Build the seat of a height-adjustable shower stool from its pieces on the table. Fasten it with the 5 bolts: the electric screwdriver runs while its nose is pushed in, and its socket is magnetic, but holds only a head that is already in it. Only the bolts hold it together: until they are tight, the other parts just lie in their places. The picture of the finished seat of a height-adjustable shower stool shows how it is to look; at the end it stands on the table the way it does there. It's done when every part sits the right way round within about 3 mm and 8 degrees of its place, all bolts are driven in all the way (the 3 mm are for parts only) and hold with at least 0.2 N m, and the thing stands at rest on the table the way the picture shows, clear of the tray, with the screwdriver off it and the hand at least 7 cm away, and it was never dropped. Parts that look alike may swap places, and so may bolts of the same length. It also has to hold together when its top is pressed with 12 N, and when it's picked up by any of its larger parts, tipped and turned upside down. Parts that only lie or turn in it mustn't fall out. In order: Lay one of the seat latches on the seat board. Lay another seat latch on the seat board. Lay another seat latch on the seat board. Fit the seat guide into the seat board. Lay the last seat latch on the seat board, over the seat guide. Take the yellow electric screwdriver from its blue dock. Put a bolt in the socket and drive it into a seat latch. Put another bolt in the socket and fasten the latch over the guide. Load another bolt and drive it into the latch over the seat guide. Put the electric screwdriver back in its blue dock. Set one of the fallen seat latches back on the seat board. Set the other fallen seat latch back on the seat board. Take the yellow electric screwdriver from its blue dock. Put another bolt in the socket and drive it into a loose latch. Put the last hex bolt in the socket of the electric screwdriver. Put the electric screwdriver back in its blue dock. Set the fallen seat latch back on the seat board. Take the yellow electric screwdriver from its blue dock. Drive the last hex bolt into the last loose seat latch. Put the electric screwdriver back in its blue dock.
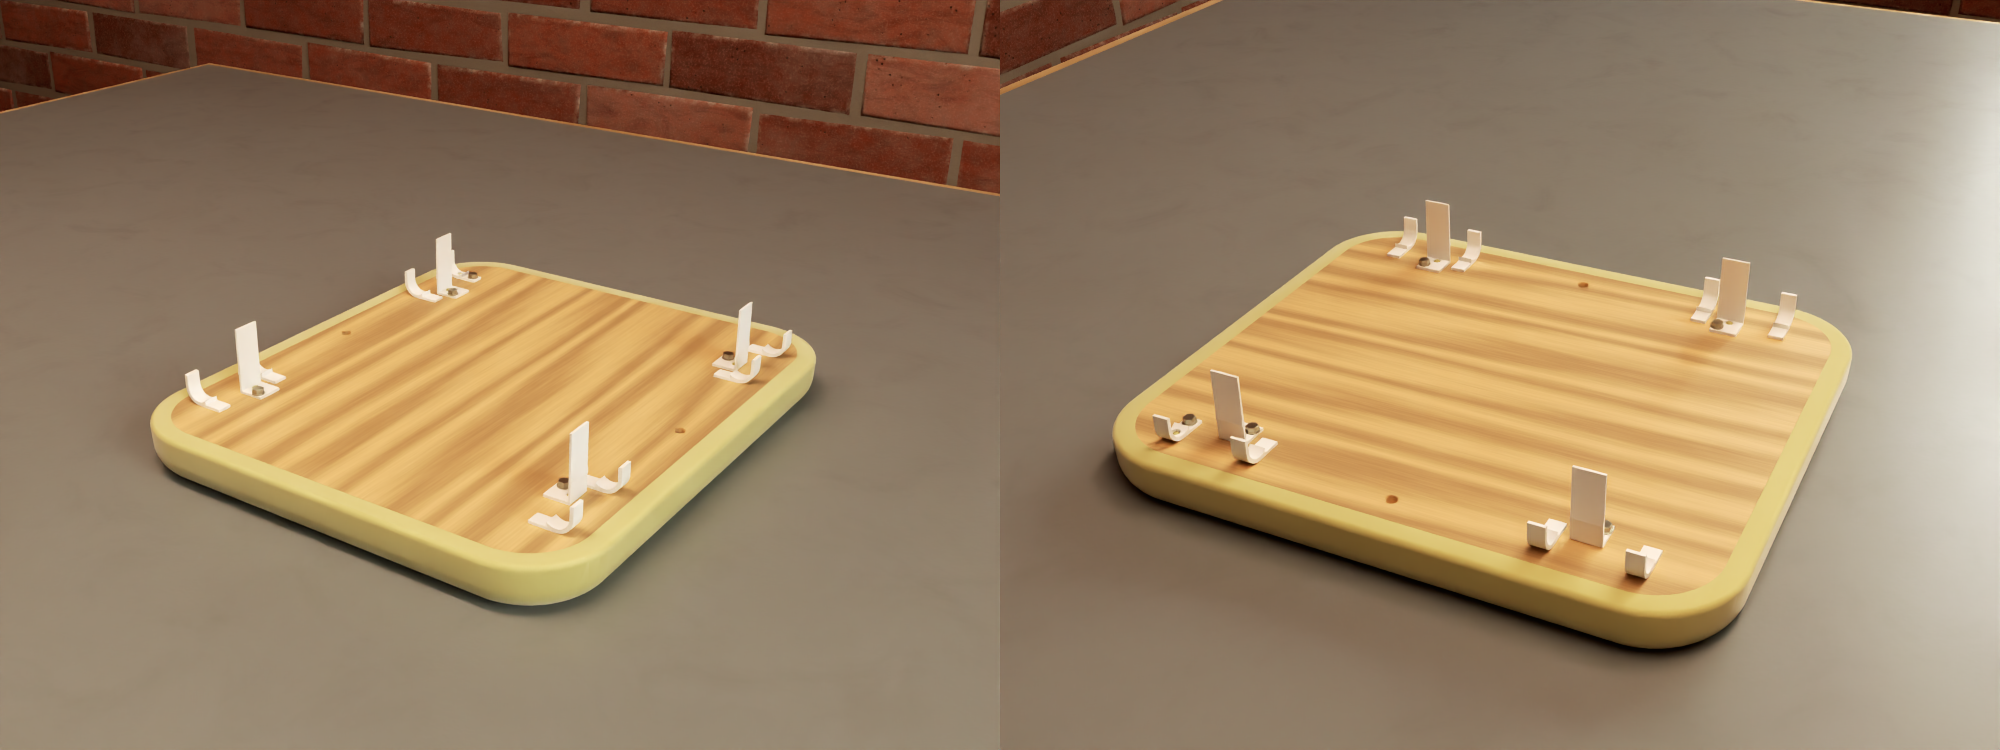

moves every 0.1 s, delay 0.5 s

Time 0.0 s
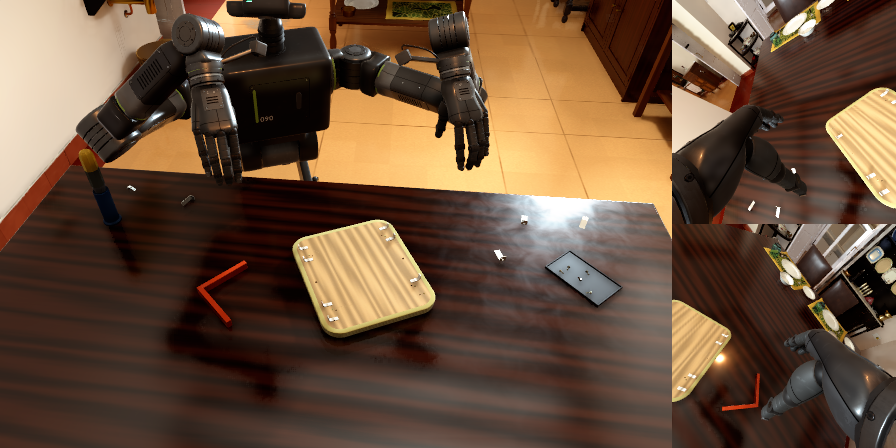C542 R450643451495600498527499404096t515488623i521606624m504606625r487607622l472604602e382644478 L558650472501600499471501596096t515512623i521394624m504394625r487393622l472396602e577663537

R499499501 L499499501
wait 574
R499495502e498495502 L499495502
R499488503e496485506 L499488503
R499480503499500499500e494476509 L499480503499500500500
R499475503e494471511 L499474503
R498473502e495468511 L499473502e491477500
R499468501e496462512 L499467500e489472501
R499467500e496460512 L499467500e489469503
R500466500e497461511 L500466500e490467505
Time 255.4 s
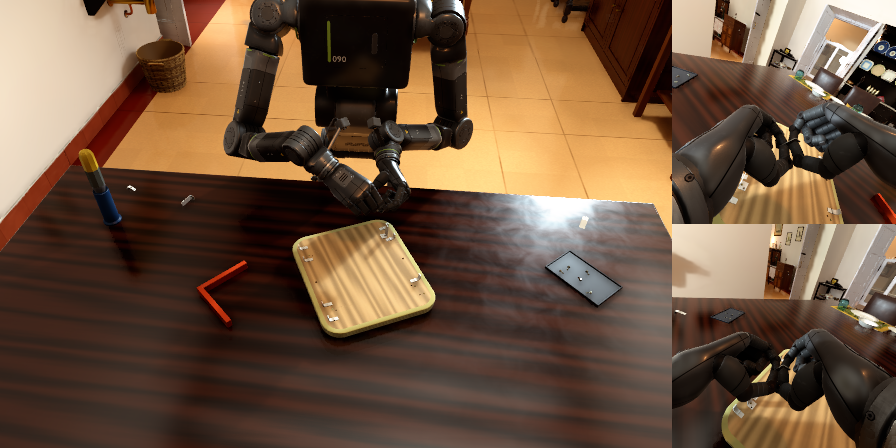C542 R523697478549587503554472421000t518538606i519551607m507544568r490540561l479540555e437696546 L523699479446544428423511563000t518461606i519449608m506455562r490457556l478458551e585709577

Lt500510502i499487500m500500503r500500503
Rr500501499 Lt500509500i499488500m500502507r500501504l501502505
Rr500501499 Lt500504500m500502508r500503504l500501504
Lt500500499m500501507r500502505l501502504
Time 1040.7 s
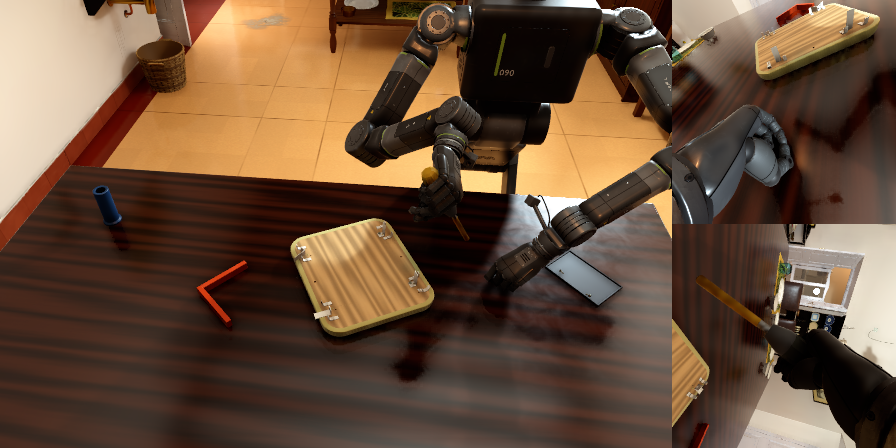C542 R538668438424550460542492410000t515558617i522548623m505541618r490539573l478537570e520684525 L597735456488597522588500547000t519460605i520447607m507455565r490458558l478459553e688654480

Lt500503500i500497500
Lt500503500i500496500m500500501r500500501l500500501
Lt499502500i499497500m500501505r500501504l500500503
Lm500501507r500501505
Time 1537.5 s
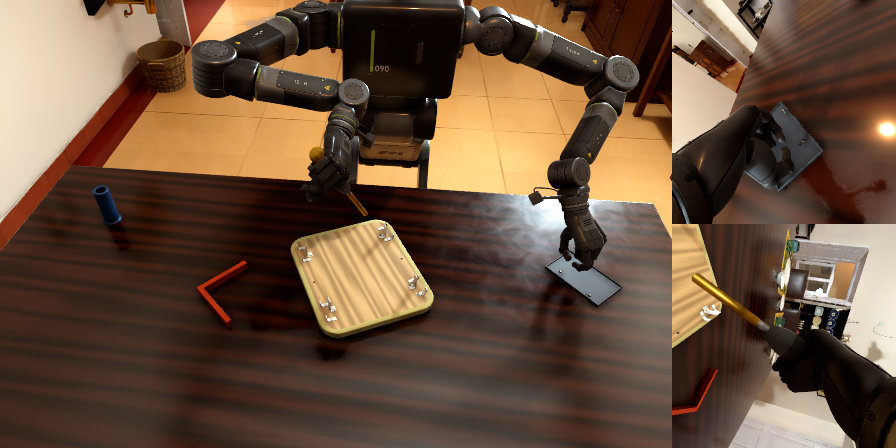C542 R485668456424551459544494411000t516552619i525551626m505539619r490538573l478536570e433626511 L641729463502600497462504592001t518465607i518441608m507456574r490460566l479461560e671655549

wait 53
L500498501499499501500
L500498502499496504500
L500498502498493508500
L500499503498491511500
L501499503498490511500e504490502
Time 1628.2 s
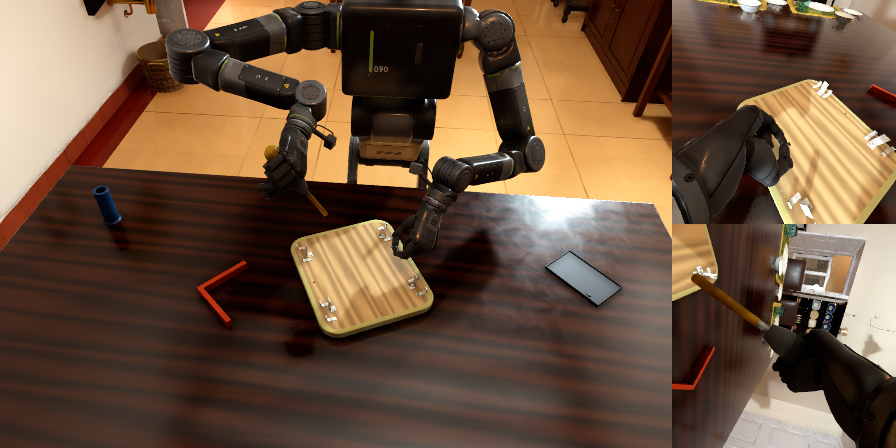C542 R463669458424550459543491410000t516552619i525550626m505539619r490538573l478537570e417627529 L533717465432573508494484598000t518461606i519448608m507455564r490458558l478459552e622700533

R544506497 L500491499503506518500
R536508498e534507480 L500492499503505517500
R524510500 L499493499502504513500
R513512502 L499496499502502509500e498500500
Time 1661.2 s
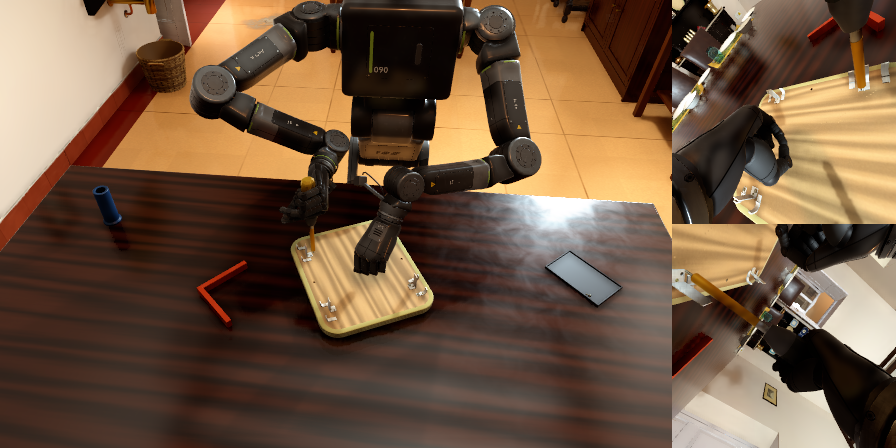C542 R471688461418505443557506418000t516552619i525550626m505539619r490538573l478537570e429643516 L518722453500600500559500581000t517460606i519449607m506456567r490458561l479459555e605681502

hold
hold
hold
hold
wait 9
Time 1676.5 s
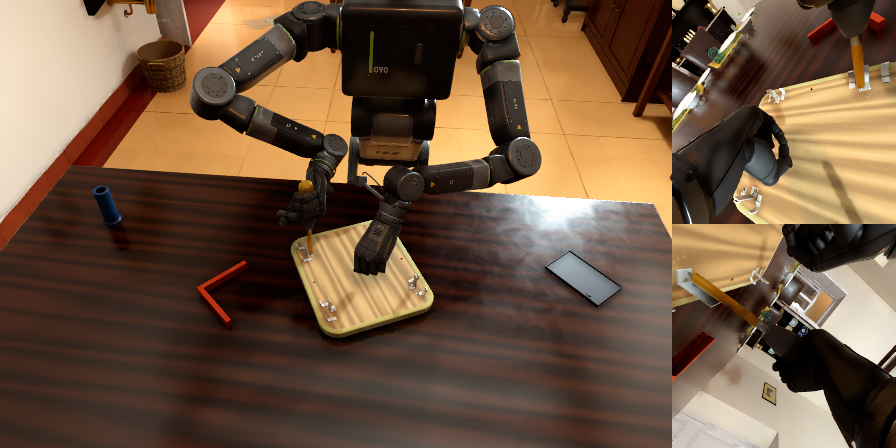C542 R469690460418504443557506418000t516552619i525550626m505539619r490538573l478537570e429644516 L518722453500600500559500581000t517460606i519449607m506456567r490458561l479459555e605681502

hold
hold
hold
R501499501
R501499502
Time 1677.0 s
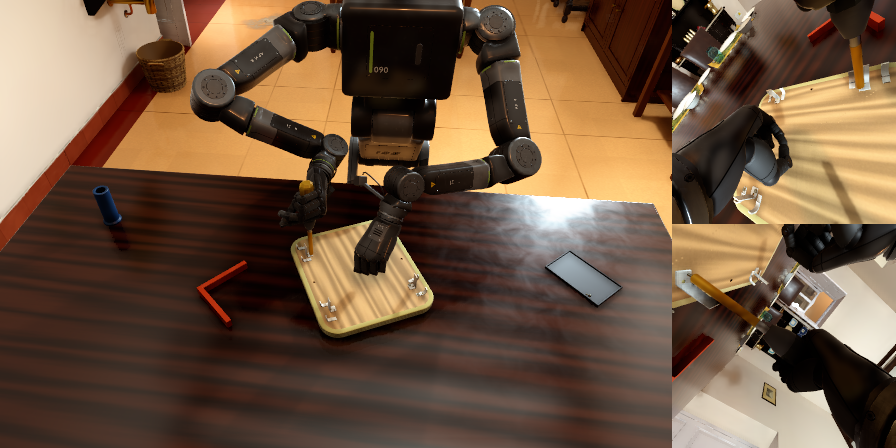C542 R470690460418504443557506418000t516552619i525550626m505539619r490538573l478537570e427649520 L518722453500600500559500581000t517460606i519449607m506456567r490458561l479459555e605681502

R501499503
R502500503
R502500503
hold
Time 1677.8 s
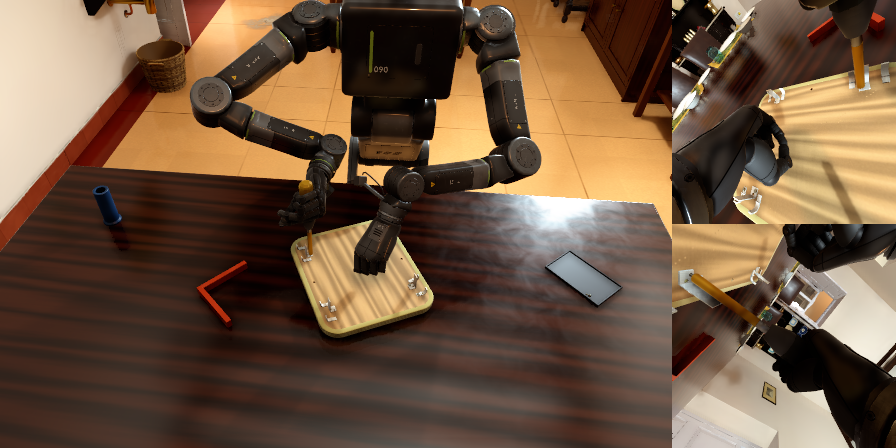C542 R469690461418503443557505418000t516552619i525550626m505539619r490538573l478537570e426653522 L518722453500600500559500581000t517460606i519449607m506456567r490458561l479459555e605681502

R501498499
R500498499
R500498498
hold
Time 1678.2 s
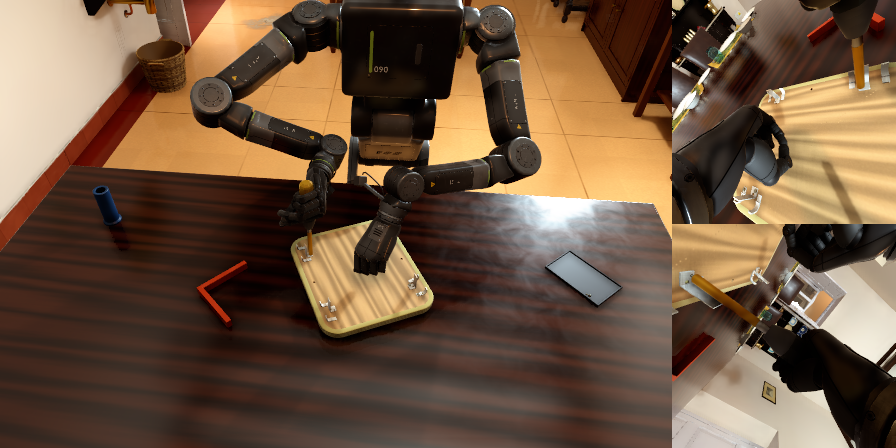C542 R470690461418503444557505418000t516552619i525550626m505539619r490538573l478537570e426653522 L518722453500600500559500581000t517460606i519449607m506456567r490458561l479459555e605681502

hold
hold
R501498502
R502498503
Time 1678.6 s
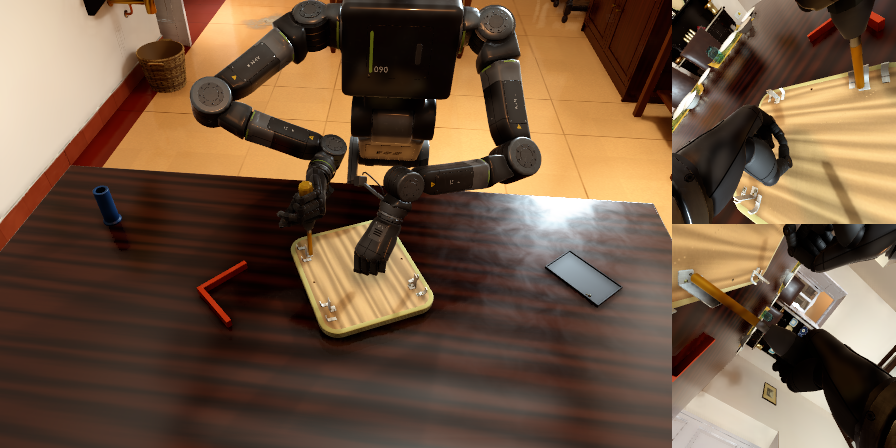C542 R469691460418504443557506418000t516552619i525550626m505539619r490538573l478537570e426653522 L518722453500600500559500581000t517460606i519449607m506456567r490458561l479459555e605681502

hold
hold
R501499502
hold
hold
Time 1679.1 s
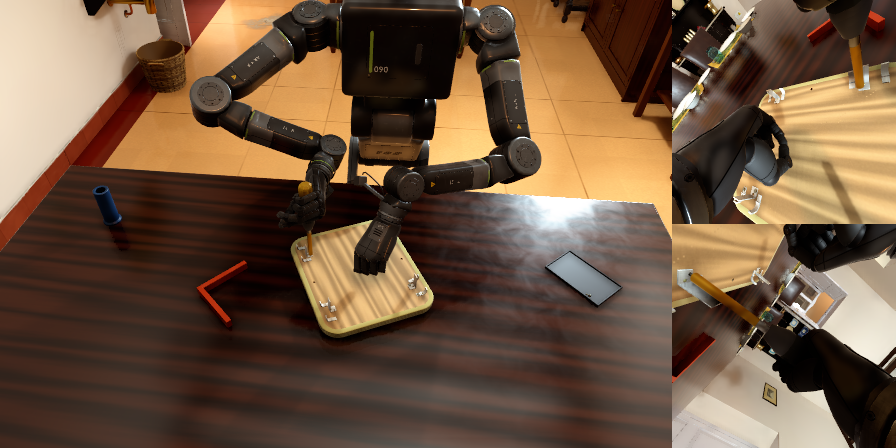C542 R469691460418504443557506418000t516552619i525550626m505539619r490538573l478537570e426652523 L518722453500600500559500581000t517460606i519449607m506456567r490458561l479459555e605681502

hold
Re498575557
hold
hold
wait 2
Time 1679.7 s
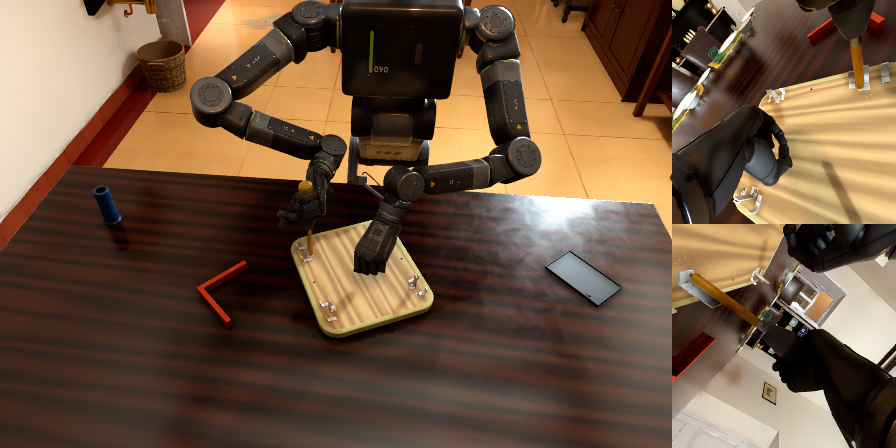C542 R469690460418503443557506418000t516552619i525550626m505539619r490538573l478537570e426653523 L518722453500600500559500581000t517460606i519449607m506456567r490458561l479459555e605681502

hold
hold
hold
hold
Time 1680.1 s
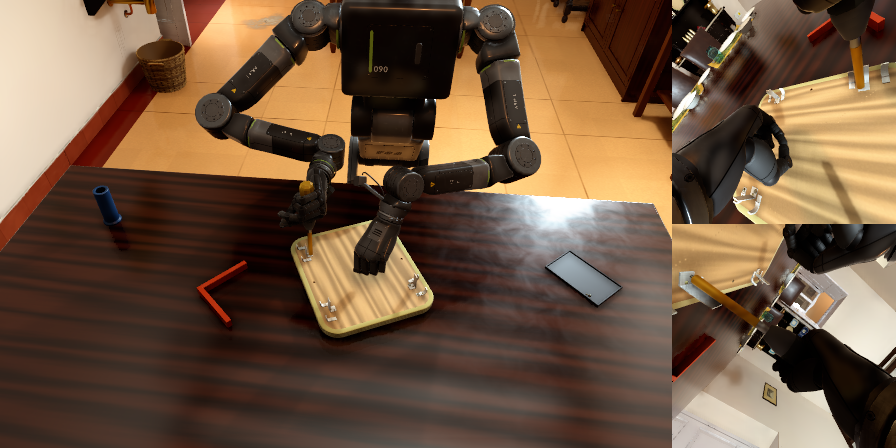C542 R469690460417504444557506418000t516552619i525550626m505539619r490538573l478537570e425671536 L518722453500600500559500581000t517460606i519449607m506456567r490458561l479459555e605681502

R501498501
hold
hold
hold
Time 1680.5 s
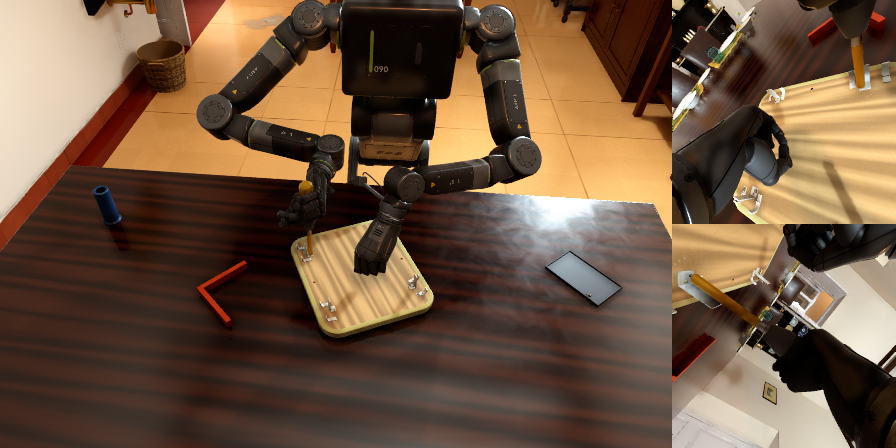C542 R469691460417504444556505418000t516552619i525550626m505539619r490538573l478537570e426672537 L518722453500600500559500581000t517460606i519449607m506456567r490458561l479459555e605681502

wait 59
R500501500
R500503499
R499505500l501502489
R499505500
R500504500500500501500
hold
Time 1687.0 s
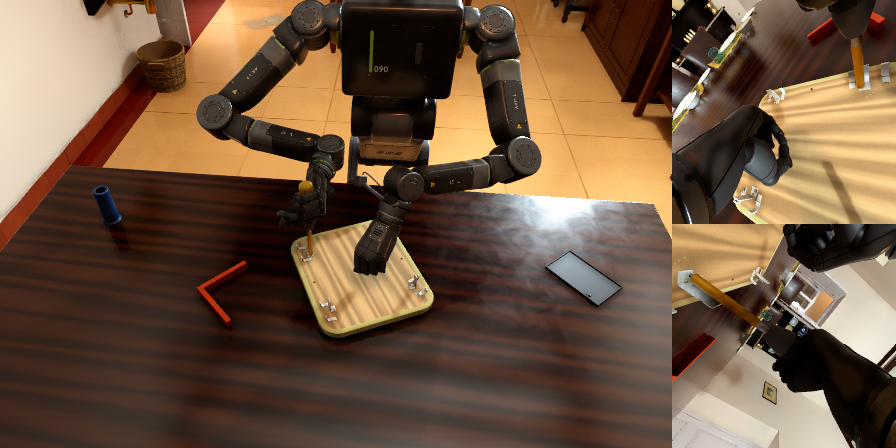C542 R469690460417503444556505418000t516552619i525550626m505539619r490538573l478537570e426672537 L518722453500600500559500581000t517460606i519449607m506456567r490458561l479459555e605681502

R500504501
hold
R500504501
R500504501
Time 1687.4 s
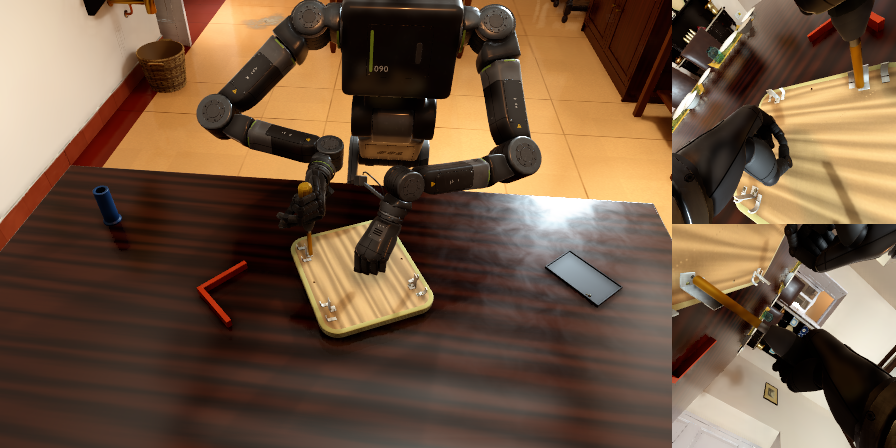C542 R469691460418505443557505418000t516552619i525550626m505539619r490538573l478537570e425672537 L518722453500600500559500581000t517460606i519449607m506456567r490458561l479459555e605681502

R500505500
hold
hold
R500504501
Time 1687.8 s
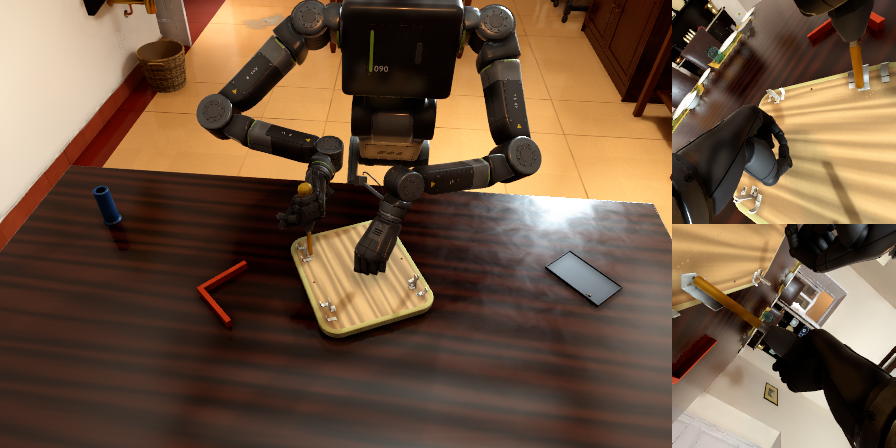C542 R469692460418505443557505418000t516552619i525550626m505539619r490538573l478537570e425672537 L518722453500600500559500581000t517460606i519449607m506456567r490458561l479459555e605681502

hold
R500505501
hold
hold
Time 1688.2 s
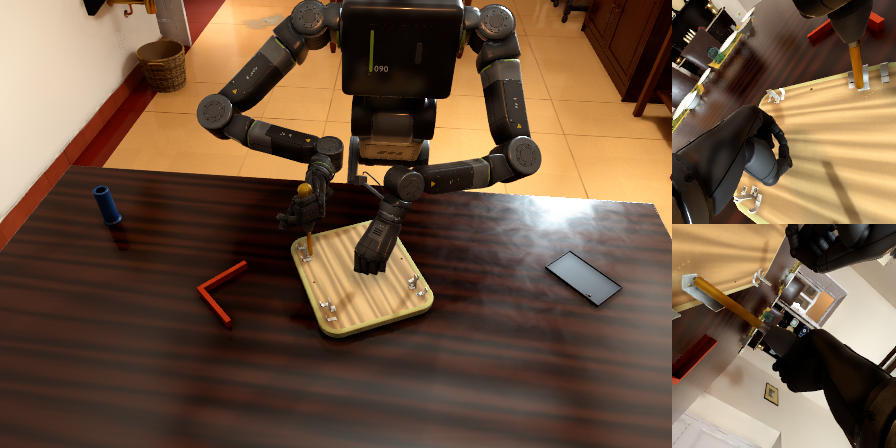C542 R469692460418505443557505418000t516552619i525550626m505539619r490538573l478537570e425672537 L518722453500600500559500581000t517460606i519449607m506456567r490458561l479459555e605681502

hold
hold
hold
hold
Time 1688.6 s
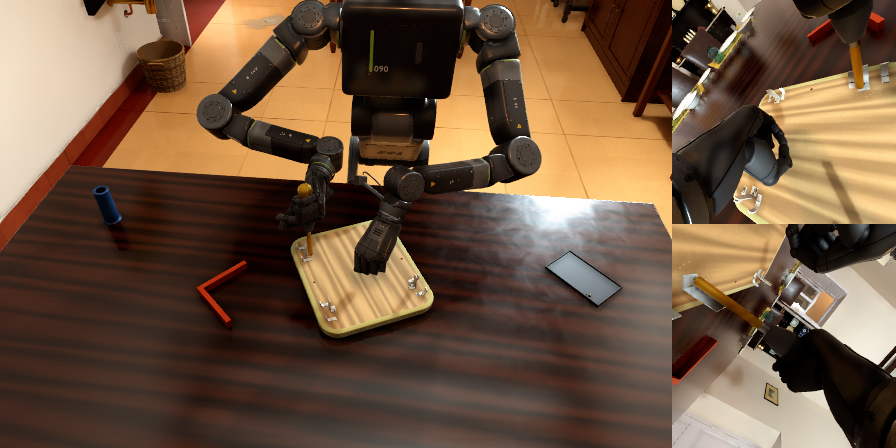C542 R469692460418505443557505418000t516552619i525550626m505539619r490538573l478537570e425672537 L518722453500600500559500581000t517460606i519449607m506456567r490458561l479459555e605681502

Re517548539
hold
hold
hold
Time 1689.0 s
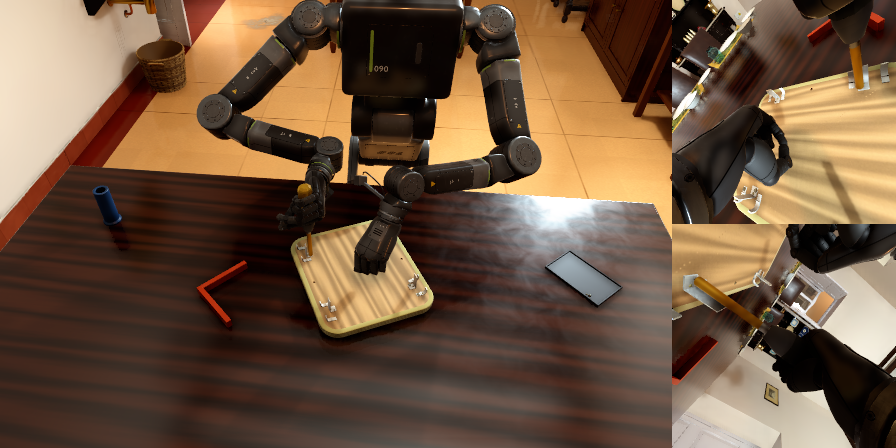C542 R469692460418505443557505418000t516552619i525550626m505539619r490538573l478537570e425672537 L518722453500600500559500581000t517460606i519449607m506456567r490458561l479459555e605681502

R501503501
R501504501
R501505501
hold
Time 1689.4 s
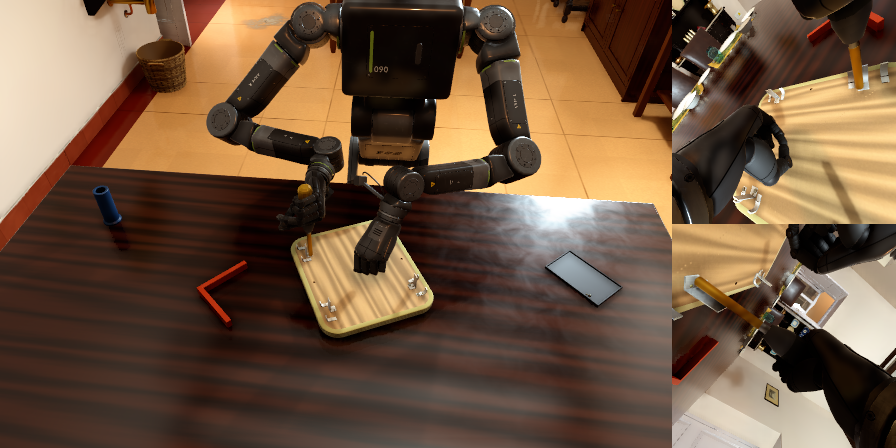C542 R469692460418505443557506418000t516552619i525550626m505539619r490538573l478537570e429682545 L518722453500600500559500581000t517460606i519449607m506456567r490458561l479459555e605681502

hold
hold
R501505501
hold
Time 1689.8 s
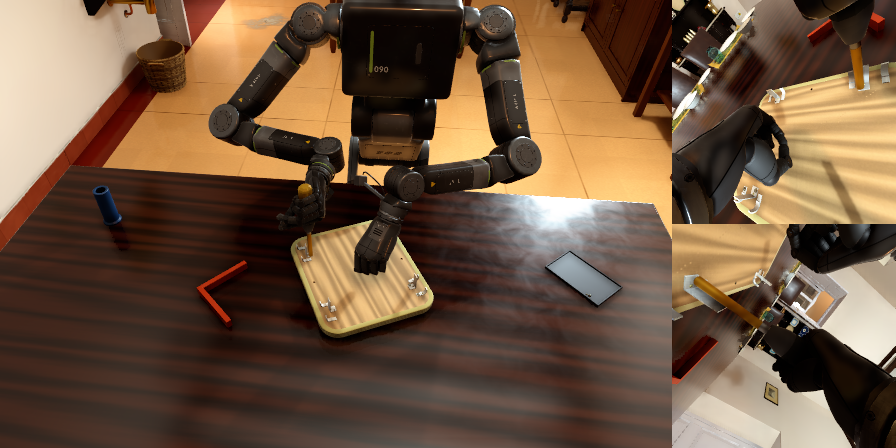C542 R469692460418505444557505418000t516552619i525550626m505539619r490538573l478537570e430684547 L518722453500600500559500581000t517460606i519449607m506456567r490458561l479459555e605681502

hold
R500505501
hold
hold
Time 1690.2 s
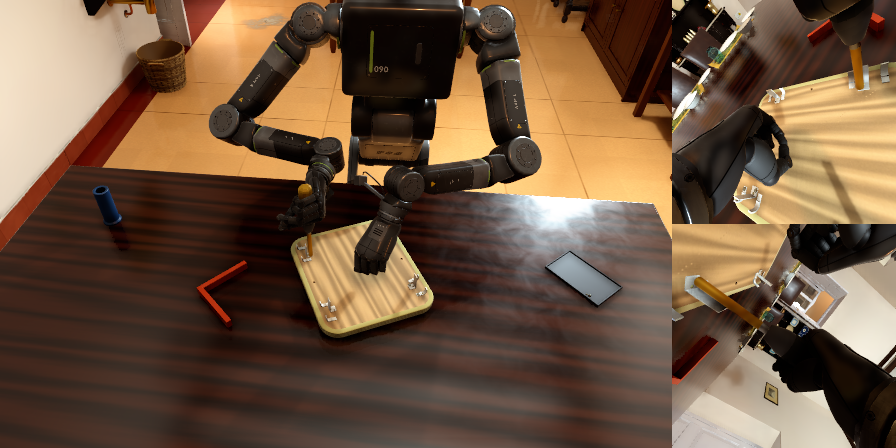C542 R469693460418505444557505418000t516552619i525550626m505539619r490538573l478537570e430684547 L518722453500600500559500581000t517460606i519449607m506456567r490458561l479459555e605681502

R500505501500500502500
hold
hold
hold
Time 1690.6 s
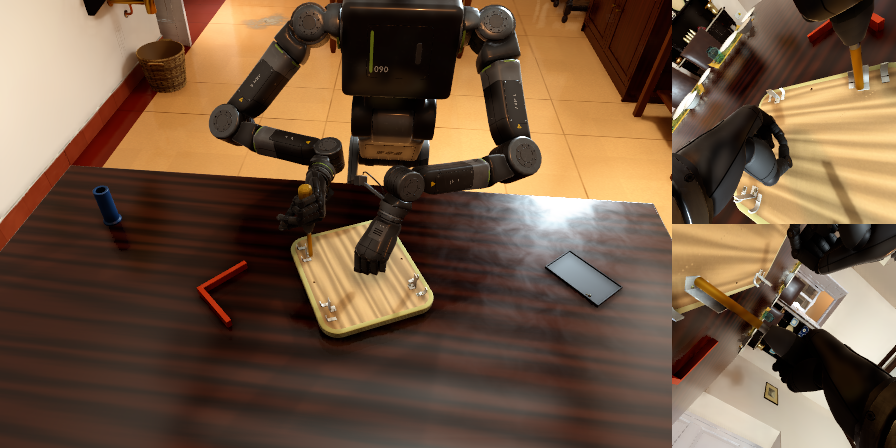C542 R469693460418505444557505418000t516552619i525550626m505539619r490539573l478537570e430684547 L518722453500600500559500581000t517460606i519449607m506456567r490458561l479459555e605681502

hold
hold
hold
hold
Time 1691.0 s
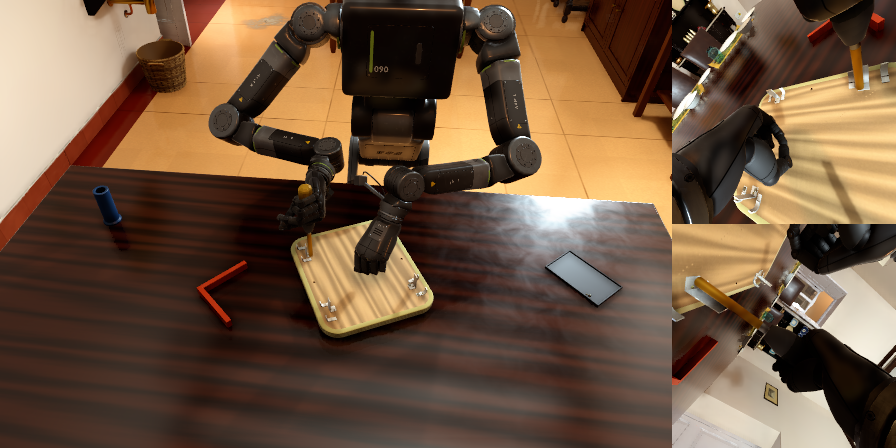C542 R469693460418505443557505418000t516552619i525550626m505539619r490539573l478537570e430684547 L518722453500600500559500581000t517460606i519449607m506456567r490458561l479459555e605681502

hold
hold
hold
hold
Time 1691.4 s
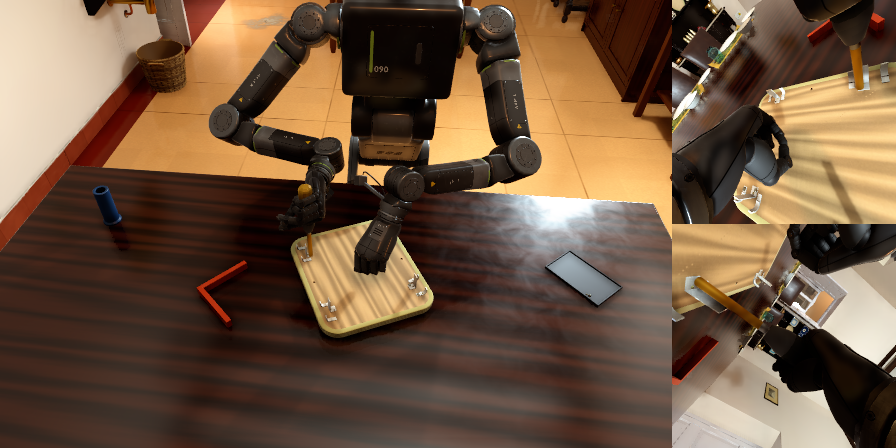C542 R469693460418505443557505418000t516552619i525550626m505539619r490539573l478537570e430684547 L518722453500600500559500581000t517460606i519449607m506456567r490458561l479459555e605681502

Re531541538
hold
R499503503
R501499501t502513493i494485493
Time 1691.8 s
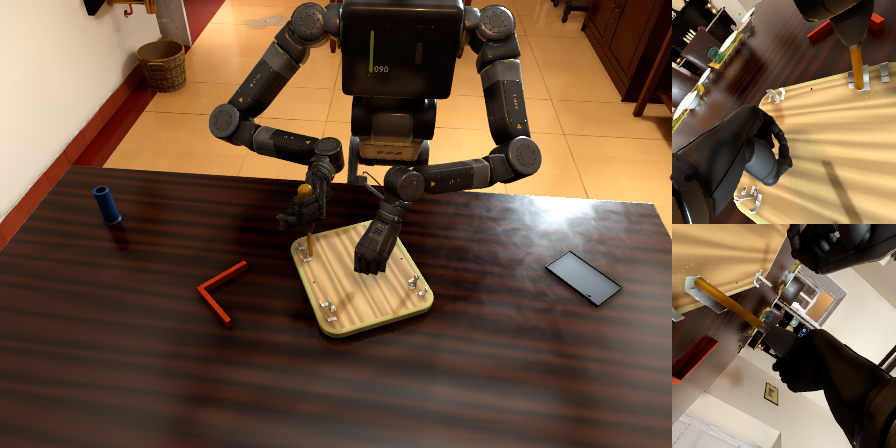C542 R469693460418505443557505418000t516552619i525550626m505539619r490539573l478537570e430684547 L518722453500600500559500581000t517460606i519449607m506456567r490458561l479459555e605681502

R500499500
Ri493487494
Ri494490495
hold
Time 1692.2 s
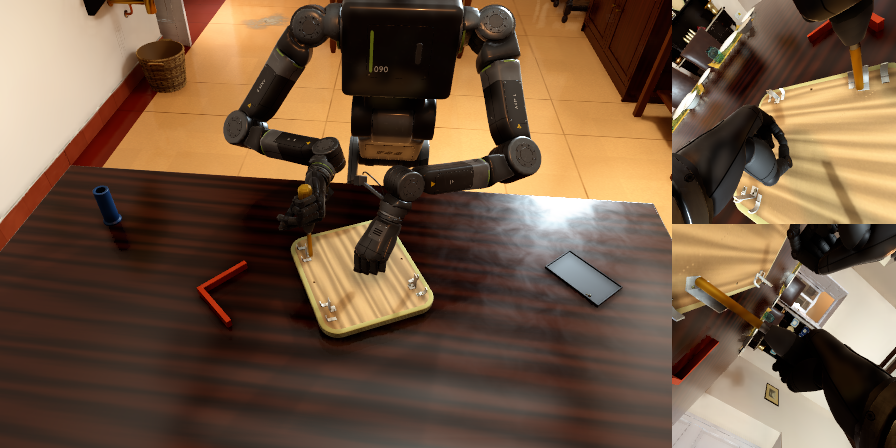C542 R469693460418505444557505418000t516552619i525550626m505539619r490538573l478537570e437693555 L518722453500600500559500581000t517460606i519449607m506456567r490458561l479459555e605681502

Ri493489495
R500502501
Rt503512494i495487494
Rt506513494i499485493
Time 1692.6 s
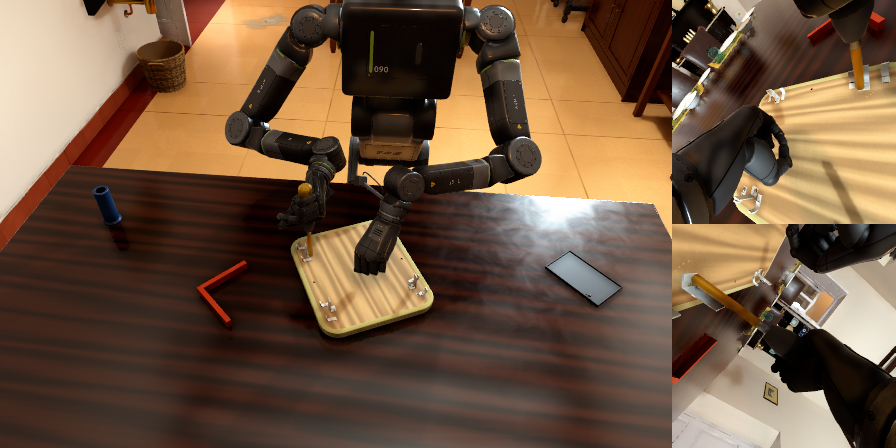C542 R469692460418504444557505418000t516553619i526547625m505539619r490538573l478537570e437694556 L518722453500600500559500581000t517460606i519449607m506456567r490458561l479459555e605681502

R501501501i498486494
R502500501i495489495
Rt503512494
Ri495486494
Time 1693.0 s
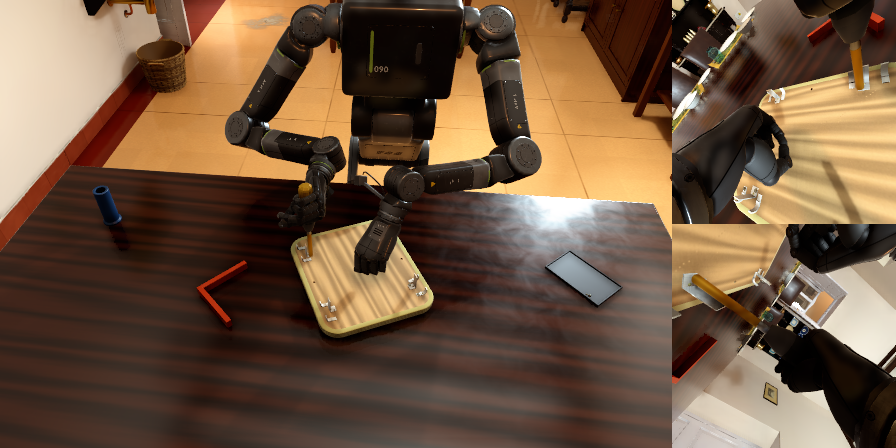C542 R469692460418504444557505418000t513553619i520549625m505537618r490538573l478537570e437694556 L518722453500600500559500581000t517460606i519449607m506456567r490458561l479459555e605681502

hold
Ri497485493
Rt507513494
hold
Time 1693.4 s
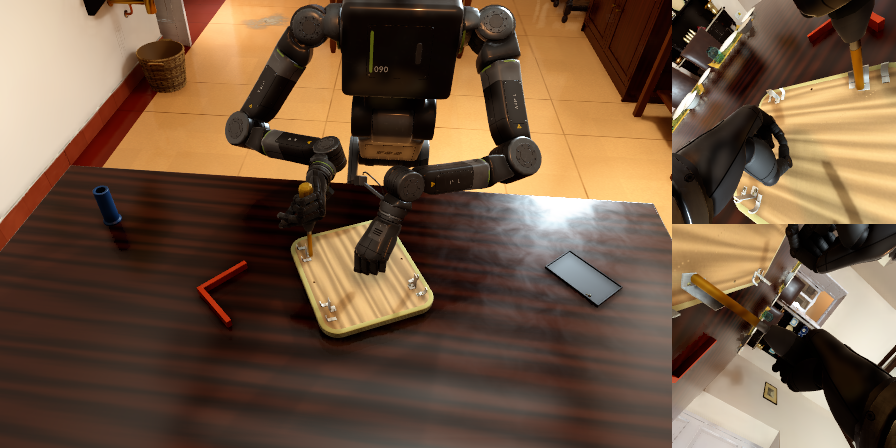C542 R469692460417504444556506418000t515553619i524549625m505538619r490538573l478537570e438694556 L518722453500600500559500581000t517460606i519449607m506456567r490458561l479459555e605681502

Ri497487494
R501500501t504512494
hold
R500499501i500486494
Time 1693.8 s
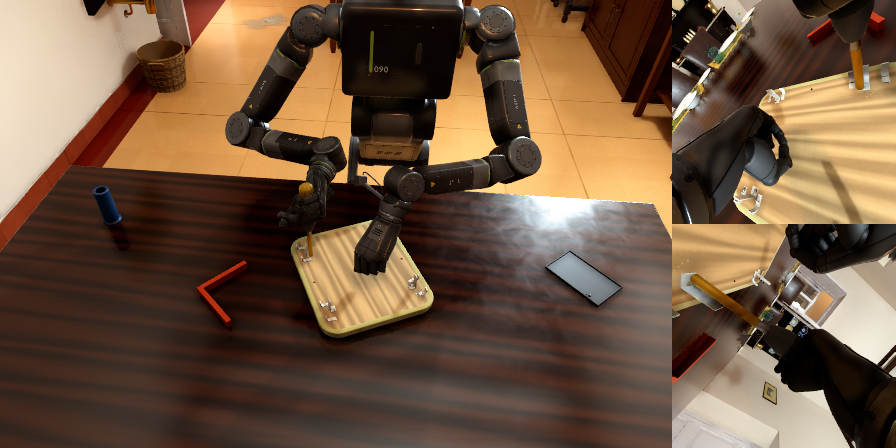C542 R469692460417504444556506418000t514553619i522549625m505537618r490538573l478537570e438694556 L518722453500600500559500581000t517460606i519449607m506456567r490458561l479459555e605681502

hold
hold
Ri496487494
Rt503512494
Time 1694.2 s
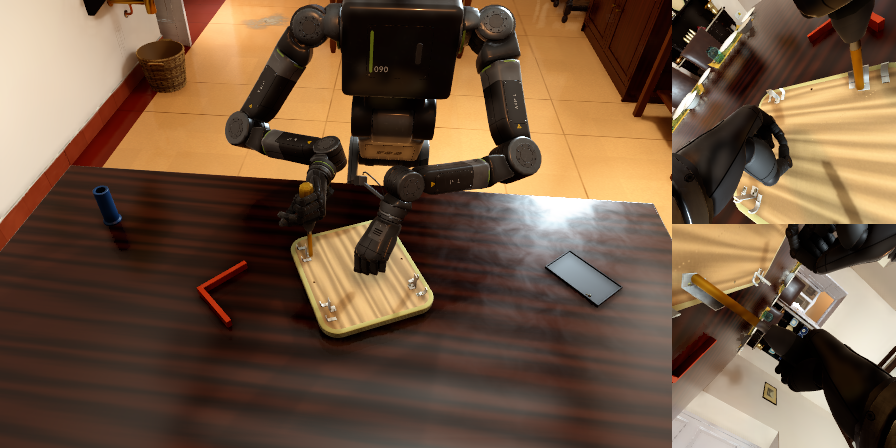C542 R469691460418504444557506418000t512553619i519549625m505537618r490539573l478537570e438694556 L518722453500600500559500581000t517460606i519449607m506456567r490458561l479459555e605681502

hold
Rt506512494
Ri500486494
hold
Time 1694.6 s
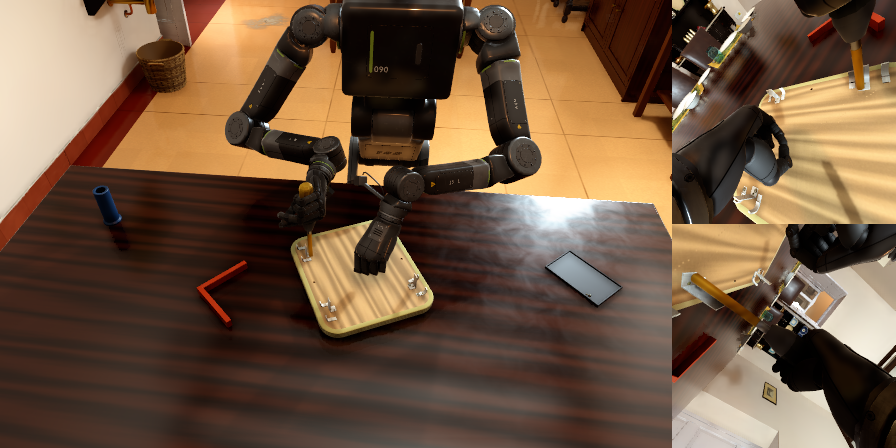C542 R469691460417503444556506418000t515553619i524548625m505538619r490538573l478537570e438694556 L518722453500600500559500581000t517460606i519449607m506456567r490458561l479459555e605681502

Ri499486494
R501499501t504512494i497486494
R502498501
hold
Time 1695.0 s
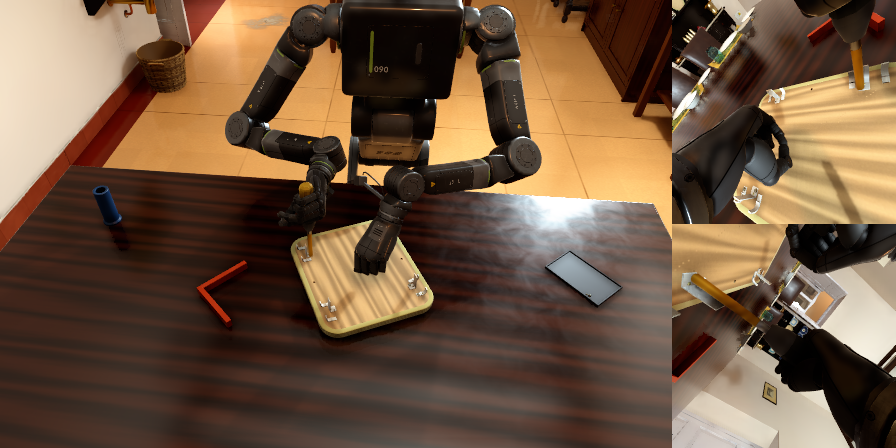C542 R469691460417504444556506418000t512553619i519548625m505537618r490539573l478537570e438694556 L518722453500600500559500581000t517460606i519449607m506456567r490458561l479459555e605681502

hold
hold
hold
hold
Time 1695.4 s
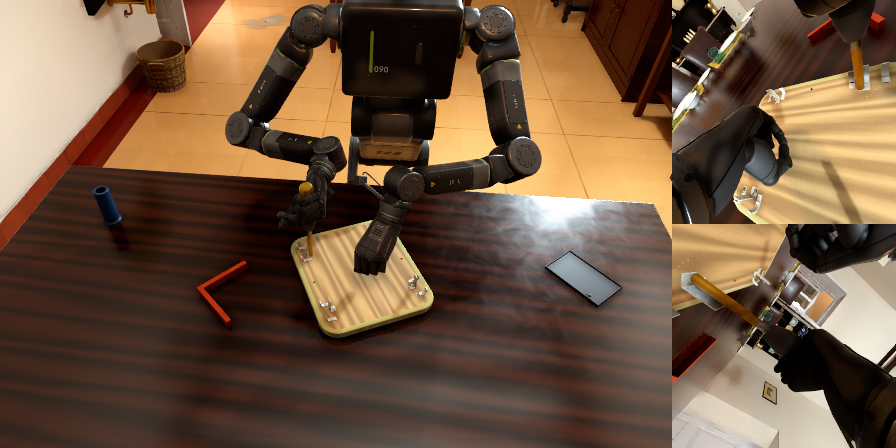C542 R469691460417503444556506418000t513553619i520549625m505537618r490538573l478537570e438694556 L518722453500600500559500581000t517460606i519449607m506456567r490458561l479459555e605681502

hold
hold
Rt505512494
R501499500
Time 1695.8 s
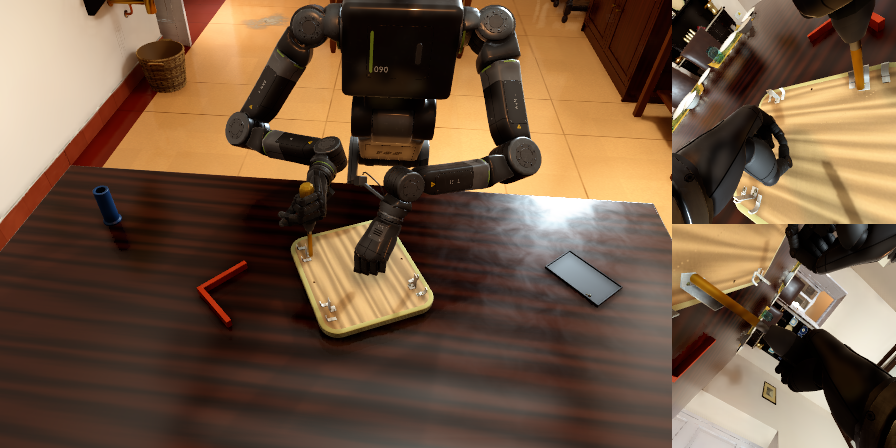C542 R470691460417503444556506418000t512553619i519549625m505537618r490539573l478537570e438694555 L518722453500600500559500581000t517460606i519449607m506456567r490458561l479459555e605681502

hold
hold
hold
hold
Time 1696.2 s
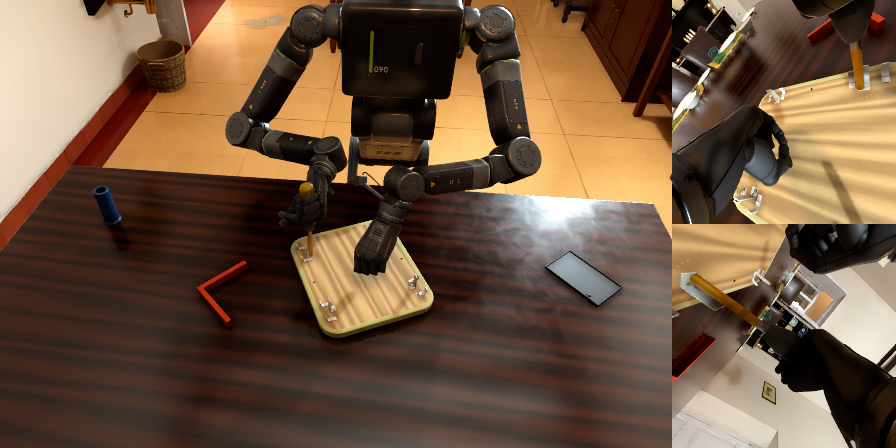C542 R470691460417503444556506418000t512553619i519549625m505537618r490539573l478537570e438694556 L518722453500600500559500581000t517460606i519449607m506456567r490458561l479459555e605681502

hold
hold
Rt504512494
hold
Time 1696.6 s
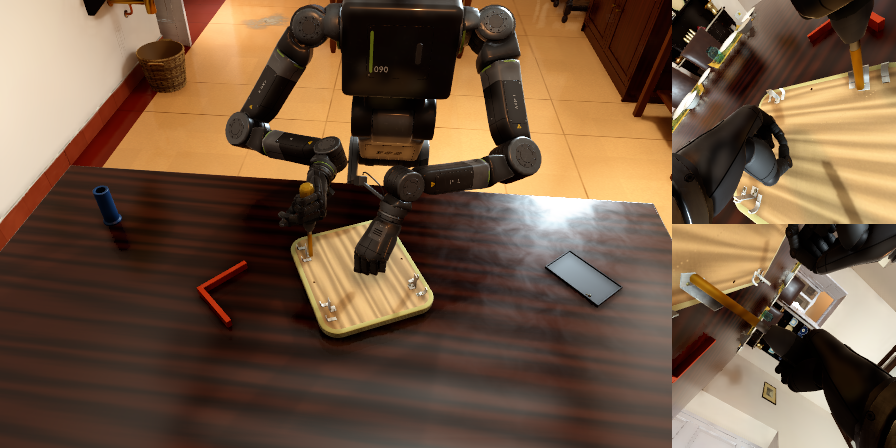C542 R470691460417503444556506418000t512553619i519549625m505537618r490539573l478537570e438694555 L518722453500600500559500581000t517460606i519449607m506456567r490458561l479459555e605681502

hold
R501498501
R501494501
R501474501
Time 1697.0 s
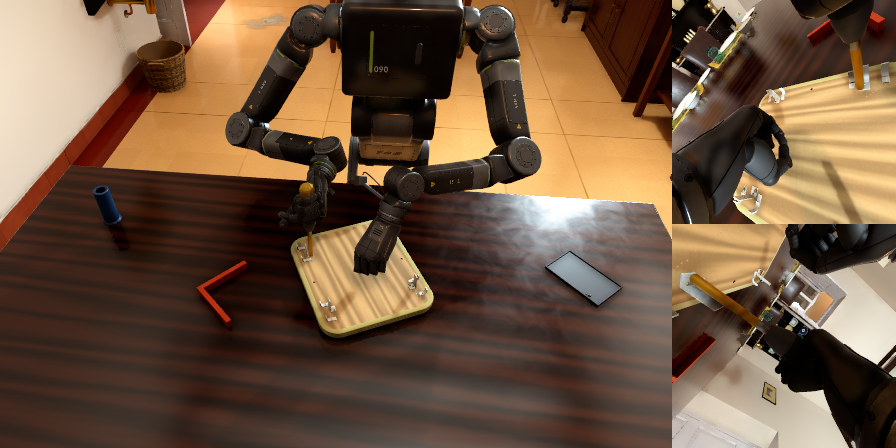C542 R470691460418503444557506418000t512553619i519549625m505537618r490539573l478537570e438694555 L518722453500600500559500581000t517460606i519449607m506456567r490458561l479459555e605681502

R500455501
R500465501
R501486501t503512494
hold
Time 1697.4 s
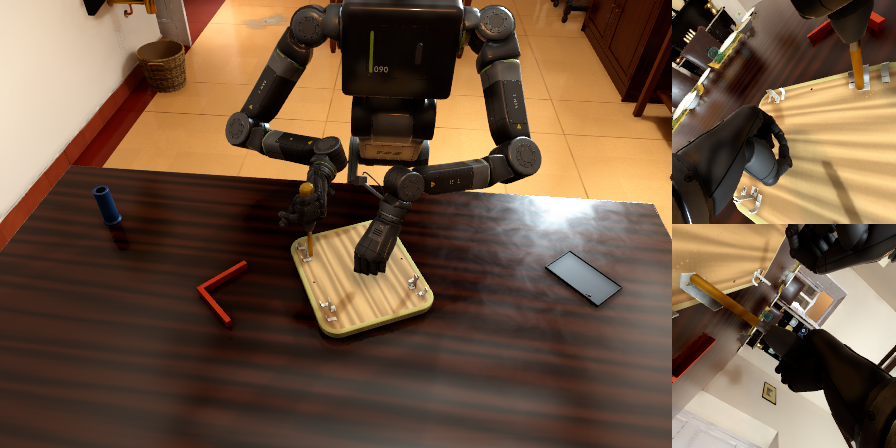C542 R470691460417503444556506418000t512553619i519549625m505537618r490539573l478537570e438694555 L518722453500600500559500581000t517460606i519449607m506456567r490458561l479459555e605681502

R501498501
hold
hold
hold
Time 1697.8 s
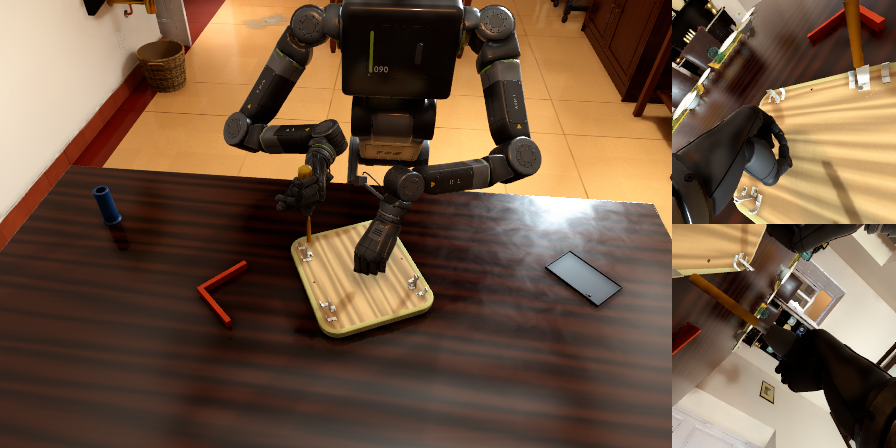C542 R469679460418503444557506418000t512553619i519549625m505537618r490539573l478537570e437692551 L518722453500600500559500581000t517460606i519449607m506456567r490458561l479459555e605681502

hold
hold
hold
Rt502512494
hold
hold
hold
hold
hold
hold
hold
Rt501512494
hold
hold
hold
hold
hold
hold
hold
Rt500512494
hold
hold
hold
hold
hold
hold
hold
hold
Rt499511494
hold
hold
hold
hold
hold
hold
hold
Rt498511494
hold
hold
hold
hold
hold
hold
hold
hold
Rt497511494
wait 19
Ri500486493
hold
Rt495511494i499489495
Ri499498499
hold
Ri499494498
Ri498494498
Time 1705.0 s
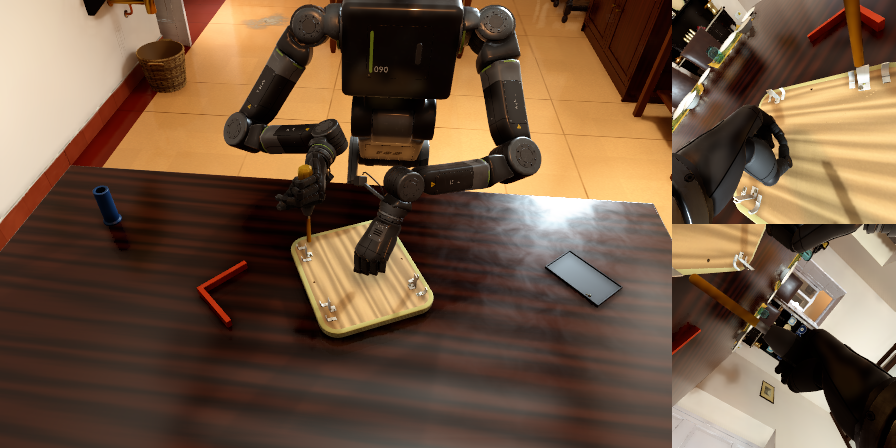C542 R469679460417503444556506418000t513553618i521548625m505537618r490539573l478537570e438692551 L518722453500600500559500581000t517460606i519449607m506456567r490458561l479459555e605681502

Rt494509495i498494498
Ri497492497
hold
hold
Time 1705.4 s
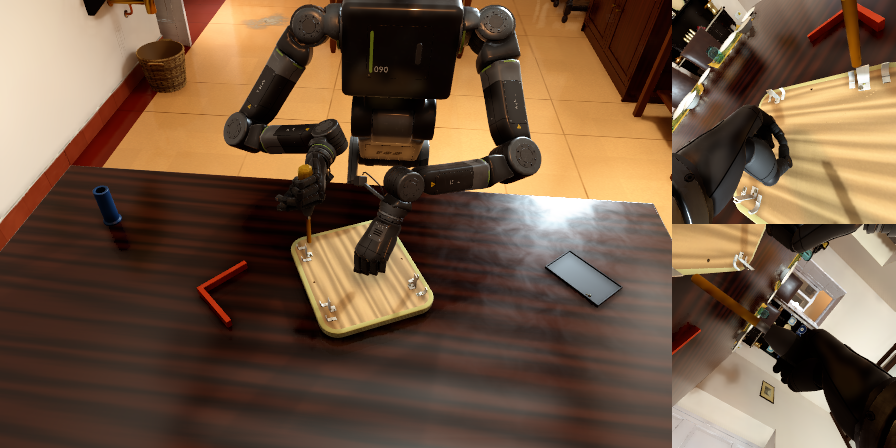C542 R469679460417503444556506418000t514554618i524548624m505538618r490539573l478537570e438692551 L518722453500600500559500581000t517460606i519449607m506456567r490458561l479459555e605681502

hold
hold
Ri497492497
Rt495509495
hold
Ri497491497
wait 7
Rt496510495
hold
hold
hold
hold
hold
hold
